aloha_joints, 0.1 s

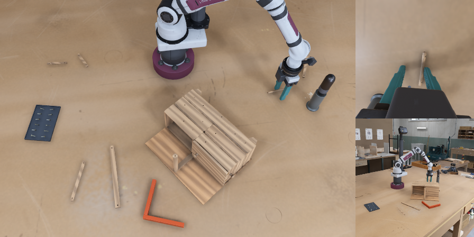R joints -62 49 93 -12 44 132, 211 388 19, 0 0 -100, -99 -13 0, 40. Camera 879 -82 1090, -49 5 -87, 13 99 -1
[-1.075, 0.857, 1.619, -0.202, 0.771, 2.305, 0.50]

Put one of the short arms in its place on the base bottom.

[-1.065, 0.858, 1.600, -0.210, 0.790, 2.291, 0.50]
